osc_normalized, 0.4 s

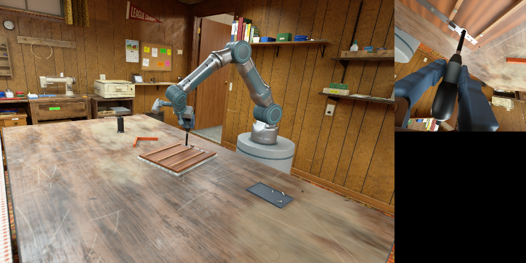R 452 -235 902, -58 -40 -71, 57 -82 0, 30. Base. Camera 1193 682 1213, -64 -71 -28, -75 66 7

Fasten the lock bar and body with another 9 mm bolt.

[0.014, -0.004, -0.002, 0.000, 0.000, 0.000, 0.52, 0.000, 0.000, 0.000]
